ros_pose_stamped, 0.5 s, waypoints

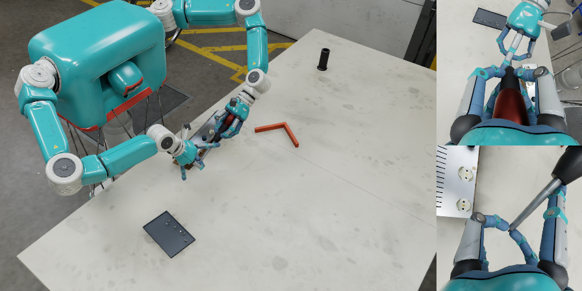R 457 -4 79, 24 56 -79, 92 -40 0, 6, tips 0 -10 109, 83 0 119, 0 10 109, -83 0 119. L 475 84 160, -14 -76 -63, -59 -45 67, 22, tips 0 19 121, 18 0 121, 0 -17 121, -18 0 121. Base. Camera 1098 -713 1091, -45 56 -70, 78 63 0
right_pose: {position: {x: 0.4572, y: -0.0036, z: 0.0790}, orientation: {x: -0.792, y: -0.518, z: -0.269, w: 0.178}}
right_gripper: {position: 0.0063}
right_thumb: {thumb_x: 0.0000, thumb_y: -0.0098, thumb_z: 0.1092}
right_index: {index_x: 0.0832, index_y: 0.0000, index_z: 0.1187}
right_middle: {middle_x: 0.0000, middle_y: 0.0099, middle_z: 0.1095}
right_ring: {ring_x: -0.0827, ring_y: 0.0000, ring_z: 0.1191}
left_pose: {position: {x: 0.4754, y: 0.0839, z: 0.1599}, orientation: {x: 0.850, y: -0.308, z: 0.073, w: 0.422}}
left_gripper: {position: 0.0224}
left_thumb: {thumb_x: 0.0000, thumb_y: 0.0190, thumb_z: 0.1211}
left_index: {index_x: 0.0177, index_y: 0.0000, index_z: 0.1210}
left_middle: {middle_x: 0.0000, middle_y: -0.0169, middle_z: 0.1207}
left_ring: {ring_x: -0.0181, ring_y: 0.0000, ring_z: 0.1213}
base: {forward: 0.0000, left: 0.0000, turn_left: 0.000}

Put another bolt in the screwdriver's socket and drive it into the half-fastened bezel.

right_pose: {position: {x: 0.4569, y: -0.0028, z: 0.0786}, orientation: {x: -0.792, y: -0.518, z: -0.269, w: 0.178}}
right_thumb: {thumb_x: 0.0000, thumb_y: -0.0100, thumb_z: 0.1092}
right_index: {index_x: 0.0834, index_y: 0.0000, index_z: 0.1194}
right_middle: {middle_x: 0.0000, middle_y: 0.0089, middle_z: 0.1092}
right_ring: {ring_x: -0.0835, ring_y: 0.0000, ring_z: 0.1192}
left_pose: {position: {x: 0.4779, y: 0.0947, z: 0.1707}, orientation: {x: 0.849, y: -0.309, z: 0.074, w: 0.422}}
left_gripper: {position: 0.0074}
left_thumb: {thumb_x: -0.0010, thumb_y: -0.0020, thumb_z: 0.1090}
left_index: {index_x: -0.0114, index_y: 0.0050, index_z: 0.1009}
left_middle: {middle_x: -0.0040, middle_y: 0.0102, middle_z: 0.1017}
left_ring: {ring_x: 0.0148, ring_y: 0.0040, ring_z: 0.0973}
base: {forward: -0.0002, left: 0.0000, turn_left: 0.000}
